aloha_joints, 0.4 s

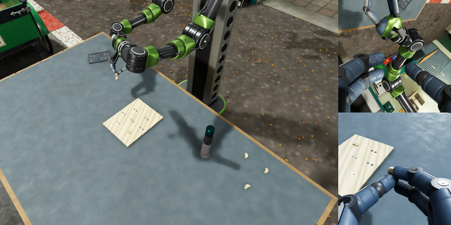R joints 1 -3 92 66 -77 19, 575 -72 147, 77 44 -46, 53 -84 9, 0, tips 0 -7 144, 12 6 146, -12 6 146. L joints 1 32 76 92 -101 137, 573 30 360, -43 -69 -58, 27 -71 65, 26, tips 0 22 145, 12 -21 147, -12 -21 147. Torso joints 695. Base. Camera 1043 808 992, -43 -45 -78, -72 70 0
[0.024, 0.557, 1.320, 1.603, -1.755, 2.390, 0.20, 0.000, 0.022, 0.145, 0.012, -0.021, 0.147, -0.012, -0.021, 0.147, 0.026, -0.058, 1.612, 1.144, -1.336, 0.334, 0.00, 0.000, -0.007, 0.144, 0.012, 0.006, 0.146, -0.012, 0.006, 0.146, 0.695, 0.000, 0.000, 0.000]

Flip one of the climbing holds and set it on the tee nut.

[0.024, 0.557, 1.320, 1.603, -1.755, 2.390, 0.21, 0.000, 0.022, 0.146, 0.012, -0.021, 0.147, -0.012, -0.021, 0.147, 0.015, -0.040, 1.582, 1.291, -1.351, -0.114, 0.00, 0.000, -0.003, 0.143, 0.012, 0.003, 0.144, -0.012, 0.001, 0.144, 0.695, 0.000, 0.000, 0.000]
